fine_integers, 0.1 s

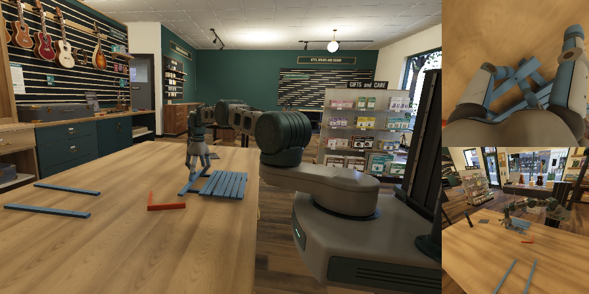R 561 -479 29, 0 0 -100, -100 0 0, 17, tips 0 -16 157, 113 0 148, 0 20 158, -115 0 145. Base. Camera 277 583 398, 16 -96 -21, -99 -17 4
56066,-47853,2860,22173,-22247,-39,1741,0,-1634,15740,11267,0,14764,0,2007,15777,-11476,0,14550,0,0,0

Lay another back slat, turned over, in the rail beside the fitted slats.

56071,-47865,2946,22157,-22229,8,274,0,-1235,15568,11567,0,14564,0,1432,15505,-11183,0,14720,0,0,0
